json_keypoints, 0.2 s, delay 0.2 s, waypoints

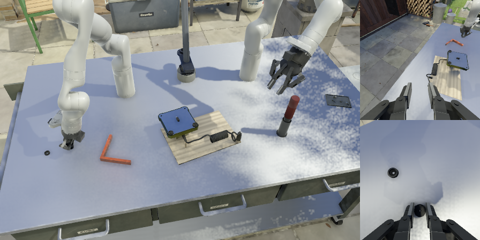R 371 -594 27, -18 -30 -94, -87 50 0, 22. L 502 225 331, 35 -62 -70, -87 -50 0, 33. Camera 1248 -285 1064, -66 13 -74, 20 98 0
{"right": {"points": [391.8, -558.0, 139.9, 389.0, -604.5, 27.3, 352.3, -583.2, 27.4]}, "left": {"points": [459.6, 298.6, 415.6, 478.9, 211.5, 331.0, 525.2, 238.0, 331.1]}}

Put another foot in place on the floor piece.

{"right": {"points": [389.7, -557.9, 143.1, 384.7, -602.2, 30.4, 354.6, -585.2, 30.3]}, "left": {"points": [460.4, 299.3, 415.5, 478.9, 211.6, 331.3, 525.2, 238.1, 330.8]}}
